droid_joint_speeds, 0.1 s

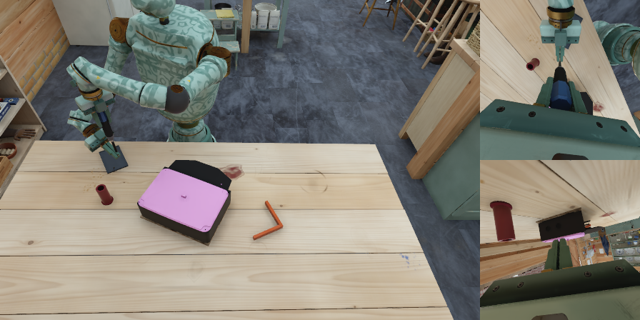R joints 31 17 -28 96 100 -84 149, 477 -13 133, 8 87 -49, -100 9 0, 2. L joints 103 10 -78 84 140 -128 13, 480 2 334, -2 -2 -100, -95 30 1, 27. Torso joints 321. Base. Camera 974 799 1083, -59 -28 -76, -48 88 4

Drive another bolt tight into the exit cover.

[0.00, 0.00, 0.00, 0.00, 0.00, 0.00, 0.00, 0.97, -0.10, 0.01, -0.01, 0.06, -0.13, 0.07, -0.02, 1.00, 0.000, 0.000, 0.000, 0.00]
